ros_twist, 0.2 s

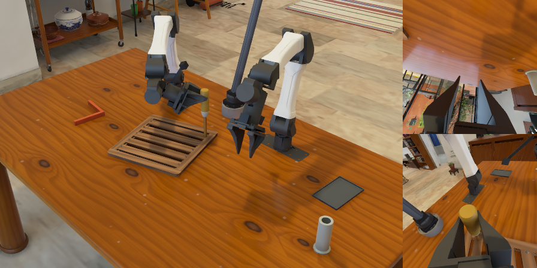R 223 61 187, -56 72 -40, 79 62 0, 31. L 346 365 147, 56 14 -82, -24 97 0, 40. Camera 1321 1198 1026, -58 -61 -54, -72 69 -2

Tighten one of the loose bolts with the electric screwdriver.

right_twist: {linear: {x: -0.002, y: -0.001, z: 0.000}, angular: {x: 0.00, y: -0.02, z: 0.01}}
right_gripper: {position: 0.021}
left_twist: {linear: {x: 0.000, y: 0.000, z: 0.000}, angular: {x: 0.00, y: 0.00, z: 0.00}}
left_gripper: {position: 0.040}
